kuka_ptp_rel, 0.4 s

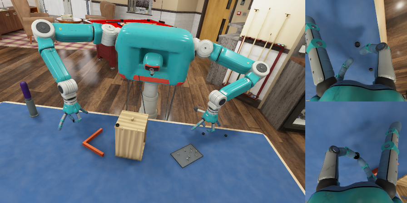R joints 74 76 -112 113 76 -46 -9, 356 -387 46, 0 0 -100, 43 90 0, 11, tips 0 -12 111, 88 0 115, 0 13 111, -88 0 115. L joints 26 79 -60 130 -120 70 -96, 272 358 49, 0 0 -100, -92 -40 0, 24, tips 0 19 111, 96 0 109, 0 -18 111, -96 0 109. Torso joints 478. Base. Camera 1038 39 695, -83 -1 -55, -9 99 11

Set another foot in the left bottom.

R: PTP_REL {A1 8.57, A2 -7.08, A3 3.18, A4 2.34, A5 5.71, A6 -7.67, A7 7.73}
R: GRIP(0.0)
L: PTP_REL {A1 0.09, A2 0.20, A3 0.11, A4 0.21, A5 0.21, A6 0.06, A7 0.03}
L: GRIP(23.8)
SET_torso({t1 -1.6})
